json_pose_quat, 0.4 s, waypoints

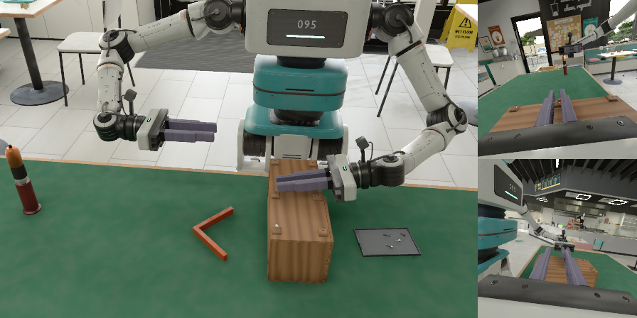R 386 -220 267, 0 100 0, 100 0 0, 34. L 453 -39 174, 9 -98 -16, -100 -9 0, 15. Base. Camera 1275 -68 813, -82 -8 -57, -10 99 1
{"right": {"position": [0.386, -0.220, 0.267], "rotation": [0.502, -0.499, -0.499, -0.499], "gripper": 0.034}, "left": {"position": [0.453, -0.039, 0.174], "rotation": [0.436, 0.563, -0.515, 0.477], "gripper": 0.015}, "base": [0.000, 0.000, 0.000]}

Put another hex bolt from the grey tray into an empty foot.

{"right": {"rotation": [0.503, -0.500, -0.499, -0.498]}, "left": {"position": [0.450, 0.011, 0.199], "rotation": [0.460, 0.696, -0.429, 0.347], "gripper": 0.027}}
